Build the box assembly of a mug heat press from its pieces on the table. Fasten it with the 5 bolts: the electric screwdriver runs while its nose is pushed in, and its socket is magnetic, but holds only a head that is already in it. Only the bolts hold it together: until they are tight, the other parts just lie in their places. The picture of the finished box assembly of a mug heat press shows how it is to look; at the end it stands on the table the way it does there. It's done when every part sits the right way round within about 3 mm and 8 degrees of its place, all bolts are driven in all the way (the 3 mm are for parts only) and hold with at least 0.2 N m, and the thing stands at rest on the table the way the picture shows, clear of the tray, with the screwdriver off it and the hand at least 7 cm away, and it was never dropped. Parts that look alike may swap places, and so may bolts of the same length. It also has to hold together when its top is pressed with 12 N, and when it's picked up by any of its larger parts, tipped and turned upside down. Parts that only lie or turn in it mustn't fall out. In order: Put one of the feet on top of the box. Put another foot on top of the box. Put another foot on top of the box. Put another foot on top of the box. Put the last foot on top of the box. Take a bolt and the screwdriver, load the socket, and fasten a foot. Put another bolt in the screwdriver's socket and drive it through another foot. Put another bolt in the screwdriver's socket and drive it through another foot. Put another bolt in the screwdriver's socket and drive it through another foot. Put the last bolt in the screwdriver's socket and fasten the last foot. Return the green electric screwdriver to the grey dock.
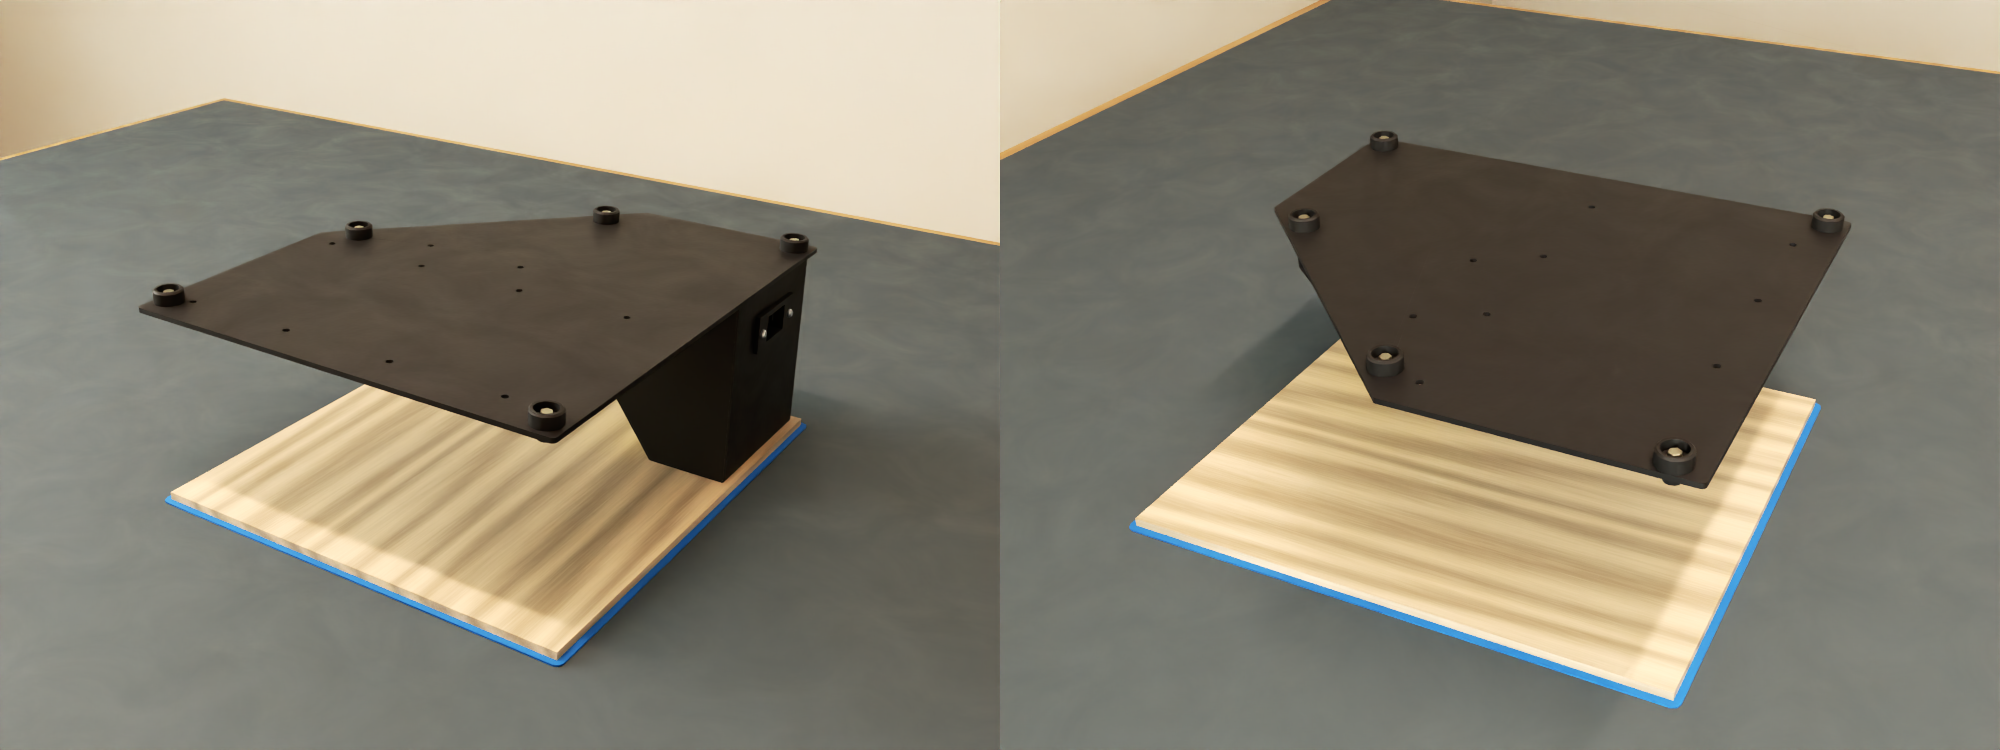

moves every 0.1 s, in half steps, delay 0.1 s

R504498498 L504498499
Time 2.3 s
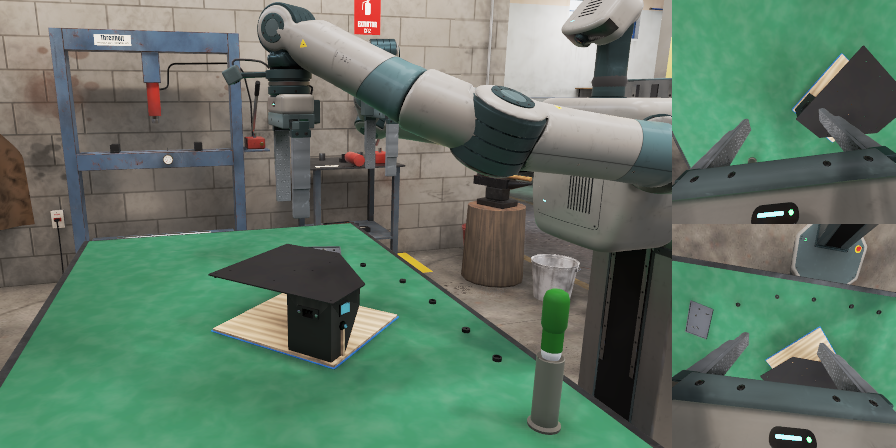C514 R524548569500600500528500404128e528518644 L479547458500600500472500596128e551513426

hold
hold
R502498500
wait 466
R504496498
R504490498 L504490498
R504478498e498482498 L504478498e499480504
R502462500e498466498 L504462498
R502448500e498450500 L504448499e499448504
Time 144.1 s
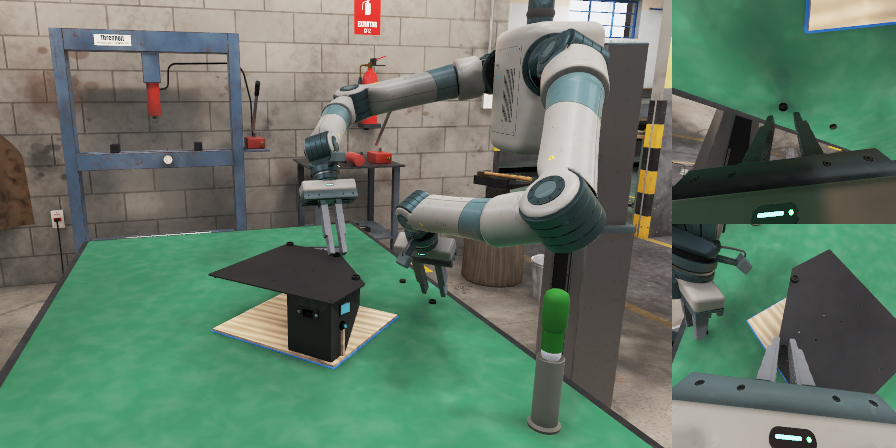C514 R498591539515584448404500473017e511509653 L557617550526584548412500548036e584545448

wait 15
L500504502
L500510502
L501518504
L501520504
L502518504
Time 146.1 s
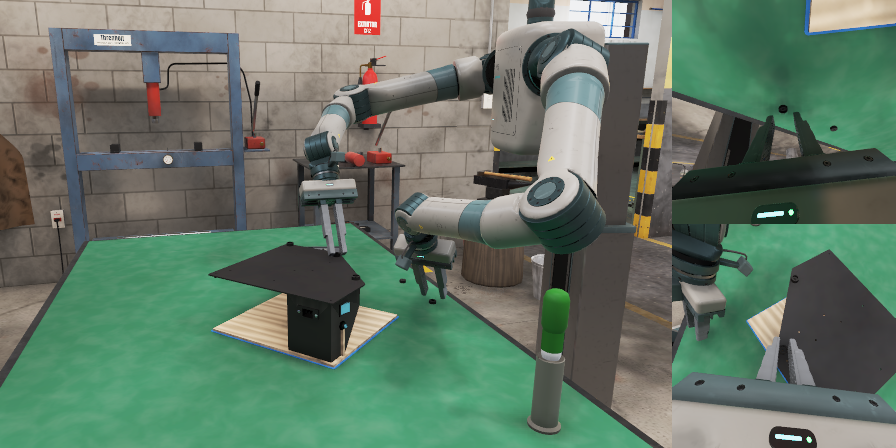C514 R498591539515584448404500473017e511509653 L557619550526584548412500548036e584546448

L502514502
hold
L500506500
hold
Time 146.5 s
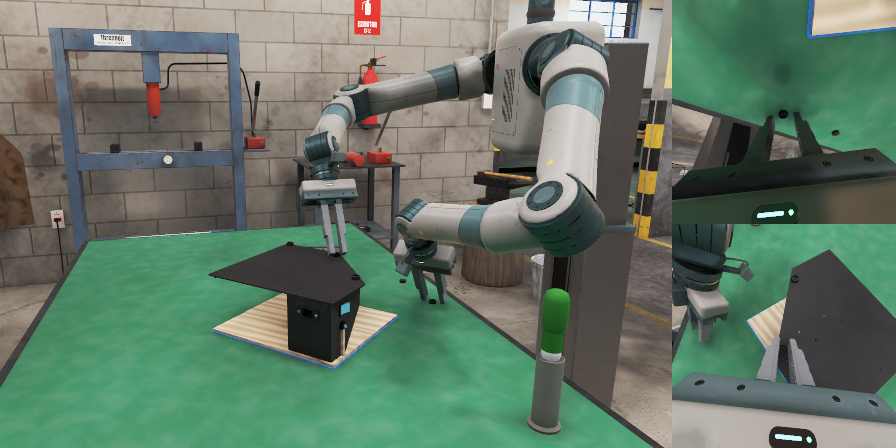C514 R498591539515584448404500473017e511509653 L557622551526584548412500548036e585547449

L500502502500500500493
hold
L502502502498500502493
hold
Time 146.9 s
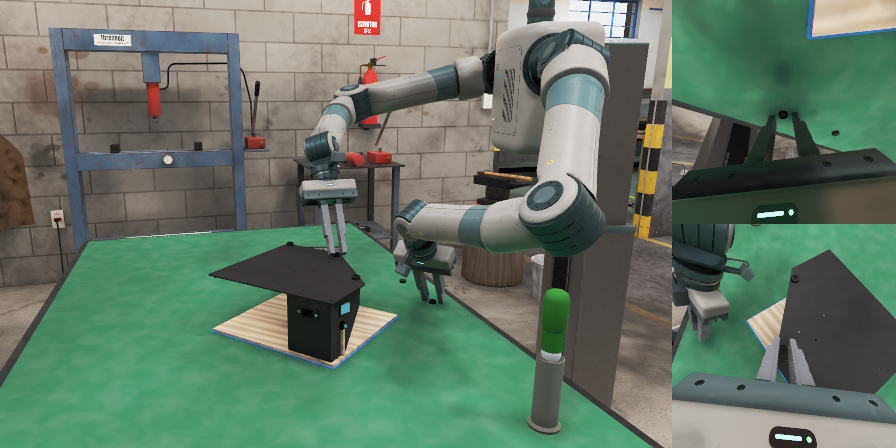C514 R498591539515584448404500473017e511509653 L557622551527583548412500548029e585547449

L502502502500500500493
L500502502500500500500
L501502504500500500493
hold
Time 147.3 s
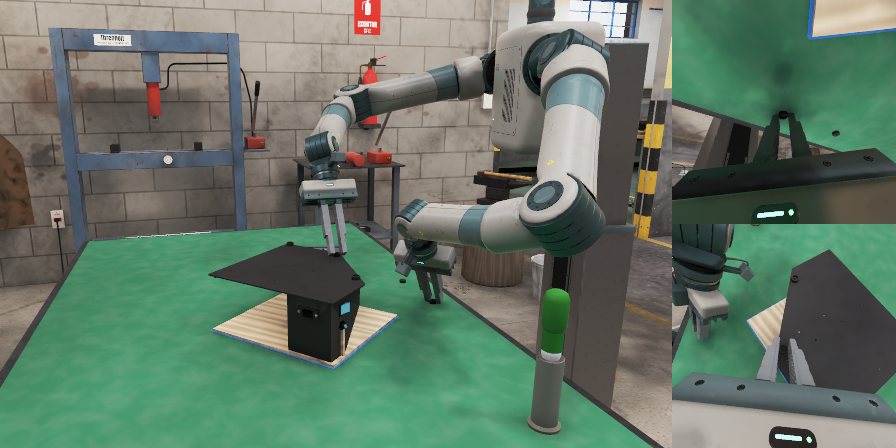C514 R498591539515584448404500473017e511509653 L557622550526584548412500548017e585547449

hold
L501502504500500502504
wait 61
R502500502500500500515
R502500502500500500513
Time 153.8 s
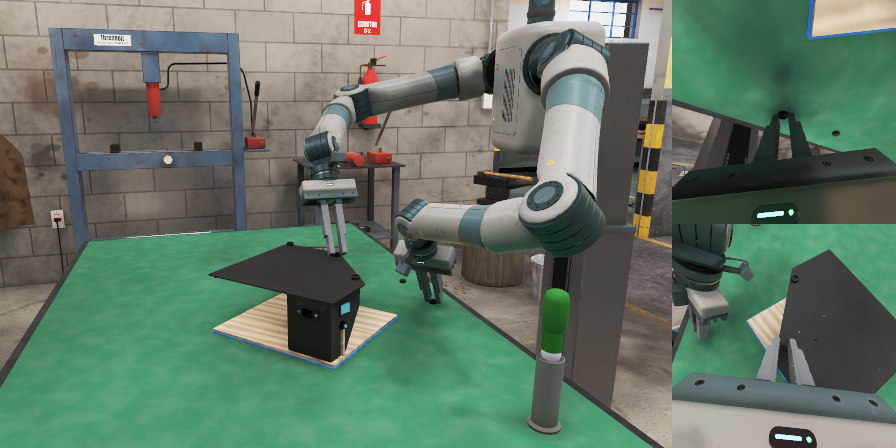C514 R498591539515584448404500473017e511509653 L557622550526584548412500548017e584547449

R502500502
hold
R502492502 L500490502
R502480504 L500472498
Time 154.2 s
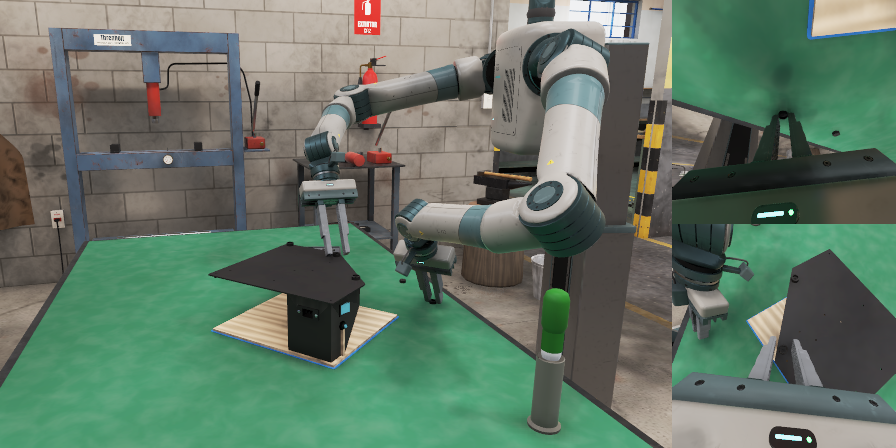C514 R499591539515584448404500473030e511509653 L557622550526584548412500548017e584547449

R512464513500498500500 L499452474500496500500
R528454529500492500500 L498440438498488500500
R546460544500488500500 L498438405496480501500
R560474557502482502500 L495444386494476501500
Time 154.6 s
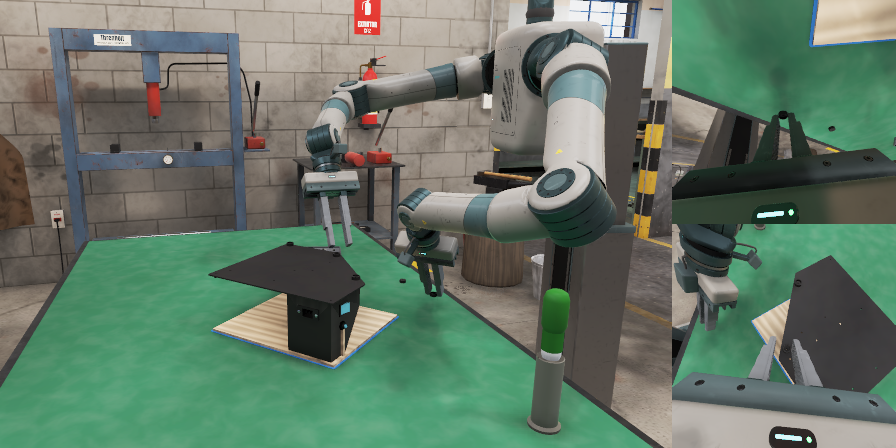C514 R501585542516584448405500470030e510506656 L556614544523584548410500544017e586542445

R567492562502478502500 L495452380494472501500
R567502564504474501500e504494544 L492460376494468501500
R567512564504472499506 L488462375496464501500
R567520562502470500500 L482462375496462501500
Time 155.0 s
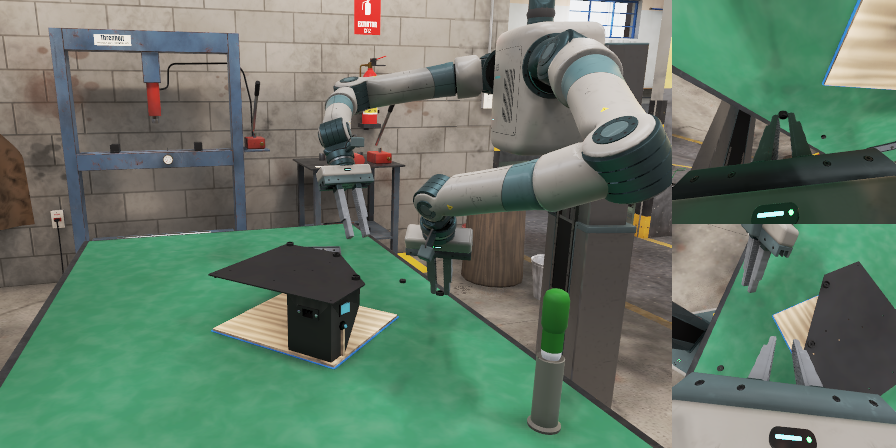C514 R512584553521585452409499458030e511503665 L555606522514586549404500528017e598523432

R565528562502468500500 L470460379496460501500
R562532559502468500500 L455460385496458502500
R556536555502468500500 L438460395498458502500
R555542551500468498500 L421458403500458502500
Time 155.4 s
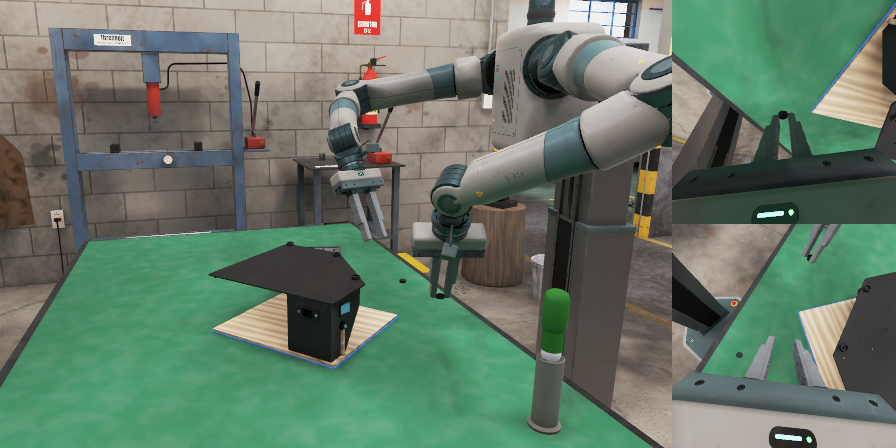C514 R523589563530586458419499441036e512505672 L549599501502587549400500503017e609503425

R553546552500468498500 L406458415500458502500
R551550550500468498500e510530513 L396458429500458502500
R551554550500470498500 L388460442502460502500
R549556548500470498500 L381462451502462504500
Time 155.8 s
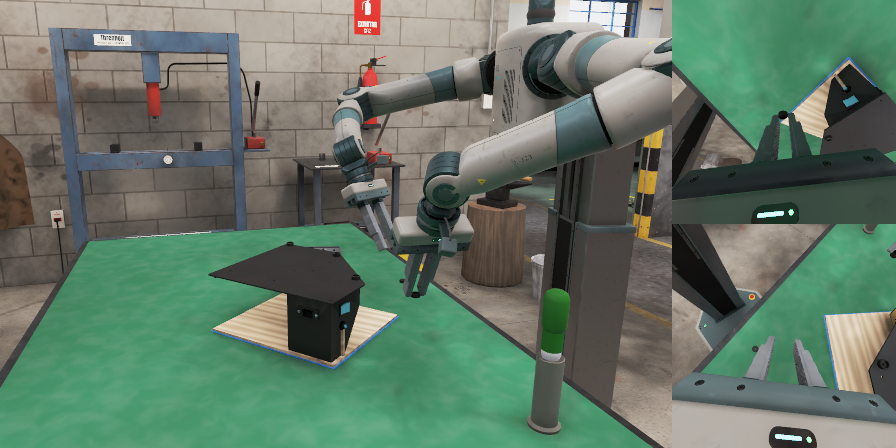C514 R532597572538585465432500427036e514511676 L532592486489587548403500477017e611496424

R548558546498472496500 L377464455504464503500
R546560546498474496500 L375466456504466503500e453542512
R542560543498478498500 L384472459504472501500
R535558534500482498500 L396482463502478502500
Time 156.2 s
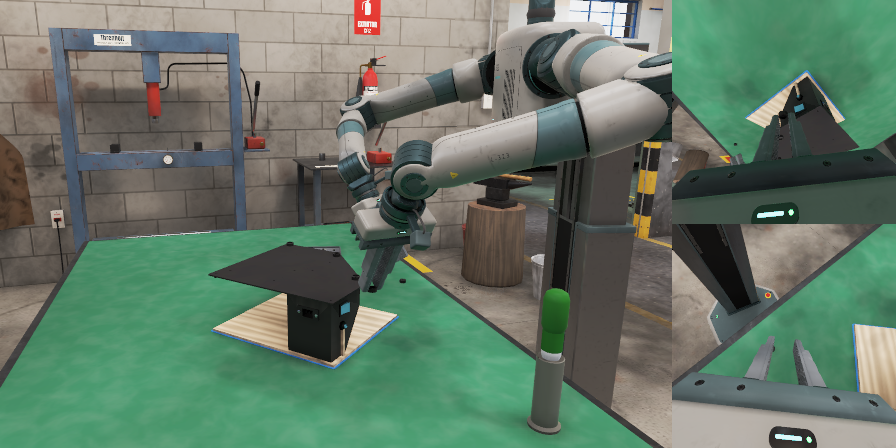C514 R540608580545584470445500416036e517517678 L510586477477585548410500457017e606502426

R525550523500488500500 L422498474500484502500
R514538512 L454514484500490502500
R507524507 L479518495
R504512503 L496512499
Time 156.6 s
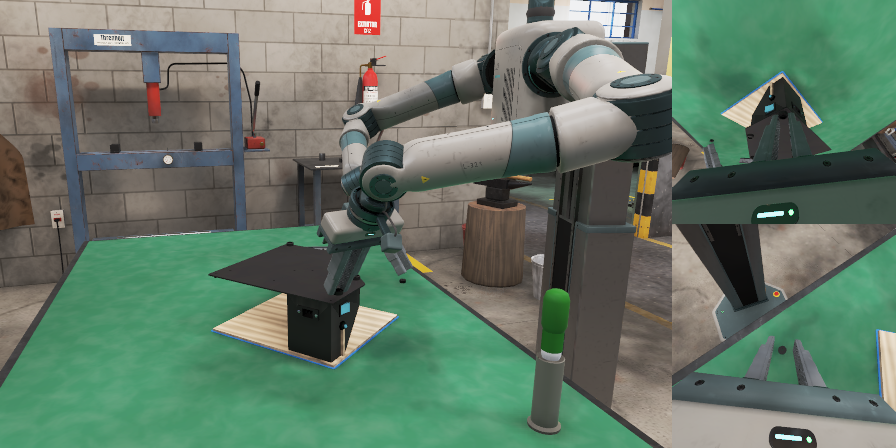C514 R544617584547584473451500413036e519523678 L497587472473584547414501449017e598509428

R504504501500500500500
hold
hold
R500498502
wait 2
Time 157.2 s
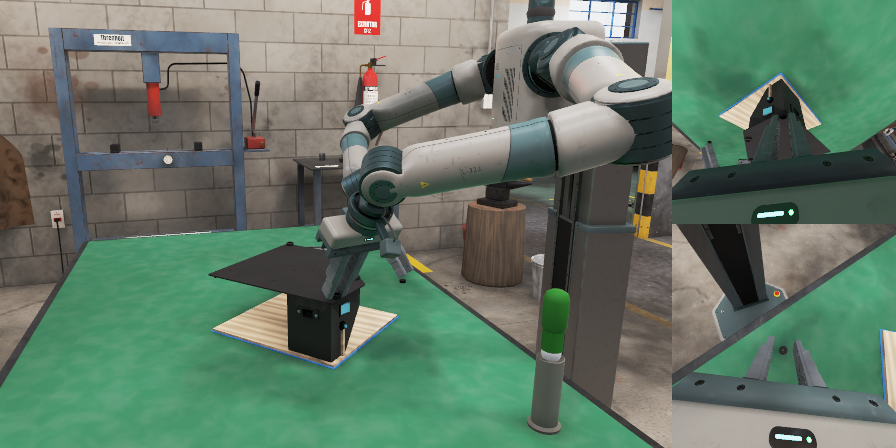C514 R544618584548584474451500413036e519524678 L496588472473584546414500449017e597510429

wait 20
L499498506
L496500513
L492502519
L491506523
L491508523
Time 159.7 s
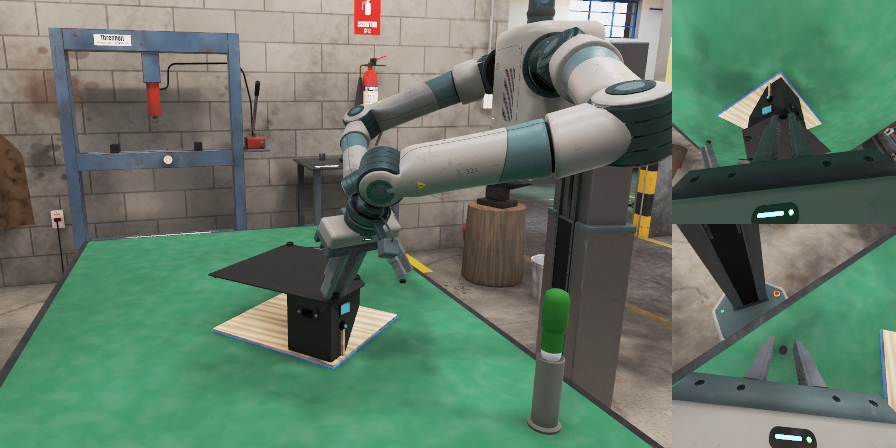C514 R544618584547584474451500413036e519524678 L495588473473584546414500449017e596511429

L494508517
L497506510
L501504504
hold
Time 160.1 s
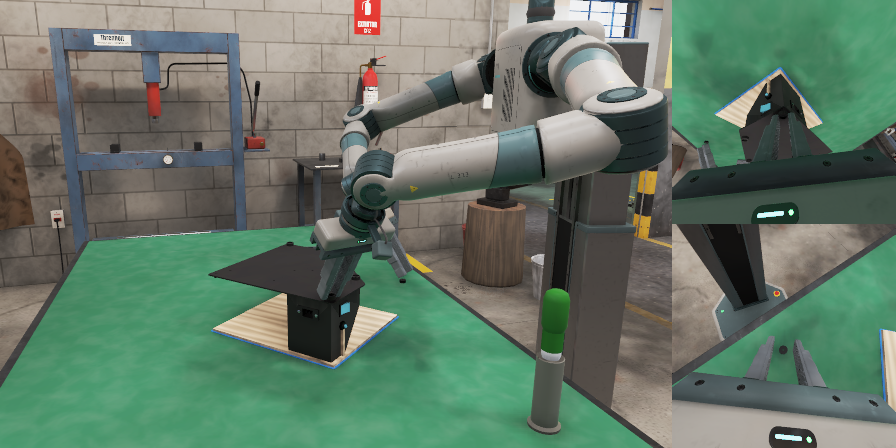C514 R544618584547584474451500413036e519524678 L494590476473584546414500449017e594514430

L502500502
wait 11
L502498502
L502500502
hold
hold
hold
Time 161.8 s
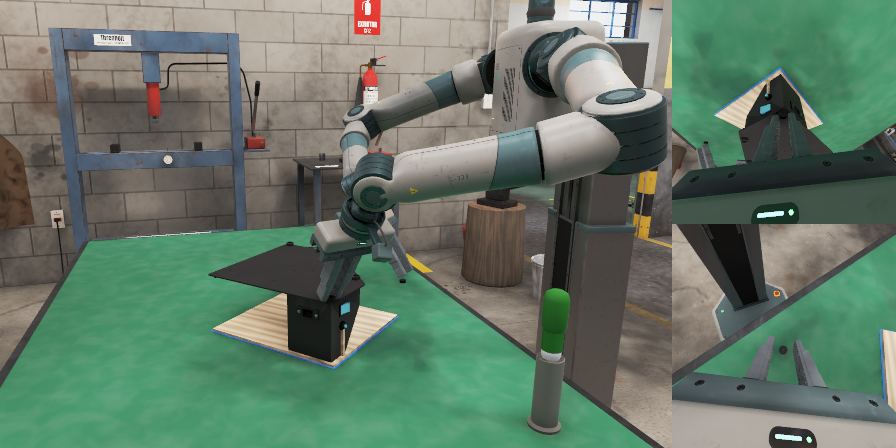C514 R544618584547584474451500413036e519524678 L494591476472584546414500449017e594514430

hold
hold
hold
hold
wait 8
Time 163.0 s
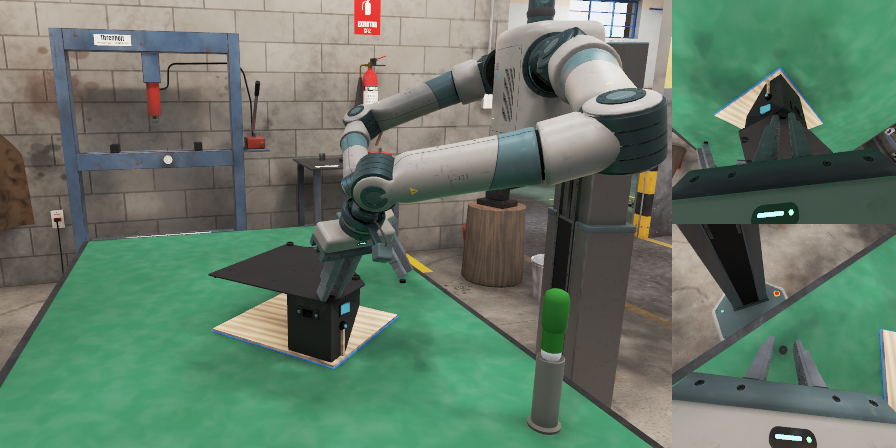C514 R544618584547584474451500413036e519524678 L494591476472584546414500449017e594514430

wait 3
R502502500
R502506500
R502512500
R502516502
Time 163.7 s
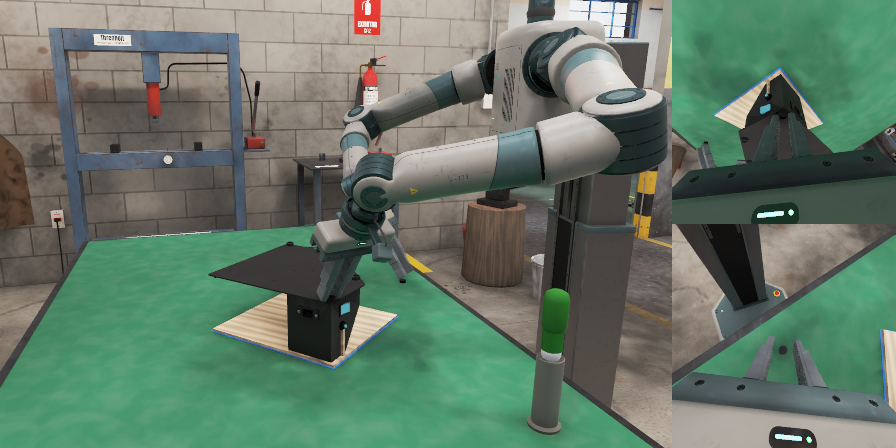C514 R544618584548584474451500413036e519525678 L494591476472584546414500449017e594514430

R502516502
R502514502
R502510502
hold
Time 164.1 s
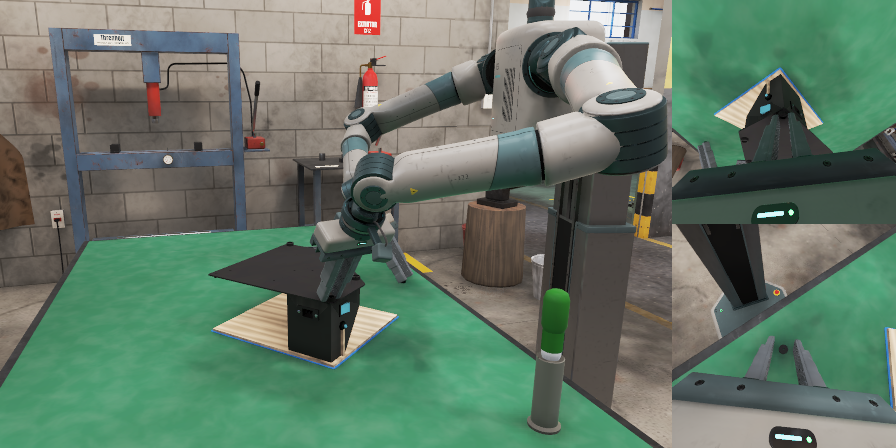C514 R544621584548584474451500413036e520527677 L494591476472584546414500449017e594514430

R502502502
R502500502500500500493
hold
R502498502500500500493
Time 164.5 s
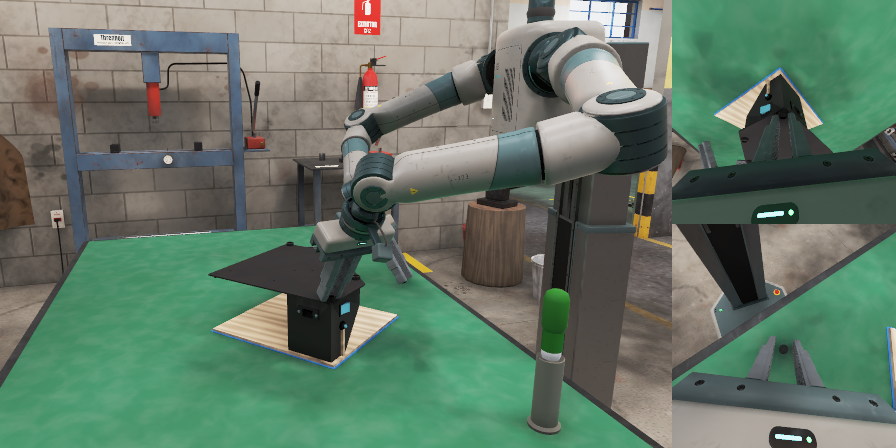C514 R544622584548584474451500413029e520527677 L494591476472584546414500449017e594514430

R502498502500500500493
R502498502500500500493
R502498502500500500493
R502498502500500500493
